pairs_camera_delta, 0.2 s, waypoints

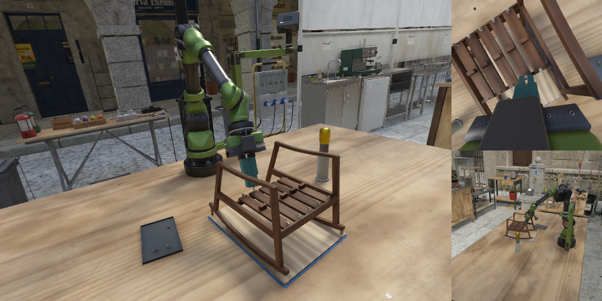R 66 81 590, 19 98 -8, -96 17 -21, 6. Camera 416, -9 -93 -35

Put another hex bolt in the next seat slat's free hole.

position x=+0 y=+1 z=+0 grip=-6
